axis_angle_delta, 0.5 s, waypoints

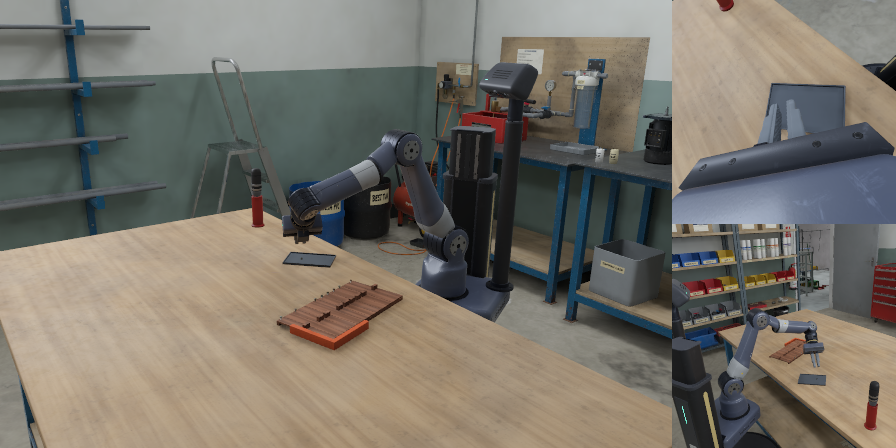R 362 -355 78, -58 -43 -69, -61 79 2, 11. Base. Camera 1806 550 660, -84 -46 -30, -48 88 0

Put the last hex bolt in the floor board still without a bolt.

position: -1.5 -0.7 -0.9; rotation: -0.80 0.59 0.08 3.9
